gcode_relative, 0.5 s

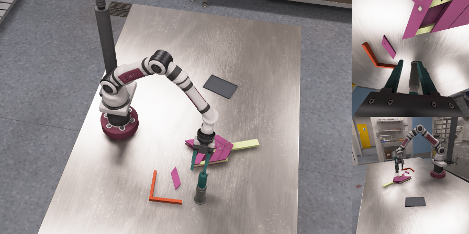R 393 -204 82, -6 -42 -90, 100 2 -8, 39. Camera 445 -1022 1514, -11 59 -80, 98 19 1

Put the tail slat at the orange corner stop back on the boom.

G91 G1 X-54.9 Y-24.5 Z-6.0 A16.1 B-0.7 C13.9 S39.0
